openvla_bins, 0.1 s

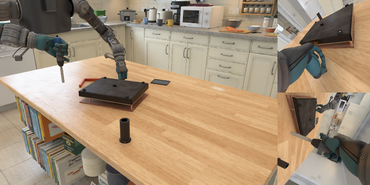R -285 -151 927, 85 46 -27, 44 -31 84, 0, tips 65 96 78, 21 32 75, 5 29 62, -11 30 64. L -117 -65 1480, 1 93 36, -33 -34 88, 0, tips 18 -40 106, 22 -53 107, 6 -45 63, -10 -43 56. Base. Camera 521, -1 -92 -38

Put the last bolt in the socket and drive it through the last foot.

128 128 128 128 128 128 0 128 128 128 128 128 128 128 128 128 128 128 128 132 126 131 128 115 123 0 128 128 128 128 128 128 128 128 128 128 128 128 128 128 128
